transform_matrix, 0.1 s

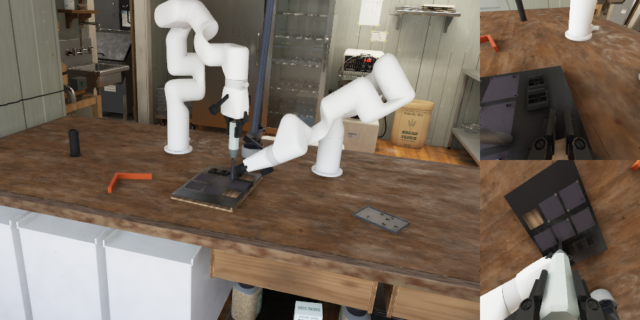R 335 4 211, 0 1 -100, -54 -84 0, 34. L 266 22 42, -26 -80 -54, -95 31 0, 12. Camera 1652 373 604, -91 -24 -35, -27 96 5
right matrix: 0.839 -0.545 -0.005 0.335 -0.545 -0.839 0.007 0.004 -0.008 -0.003 -1.000 0.211; gripper: 0.034
left matrix: -0.168 -0.951 -0.261 0.266 -0.514 0.310 -0.800 0.022 0.841 0.000 -0.541 0.042; gripper: 0.012

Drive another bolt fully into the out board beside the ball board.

right matrix: 0.837 -0.547 0.001 0.334 -0.547 -0.837 0.006 0.003 -0.002 -0.006 -1.000 0.207; gripper: 0.000
left matrix: -0.166 -0.951 -0.260 0.266 -0.518 0.308 -0.798 0.022 0.839 0.002 -0.544 0.040
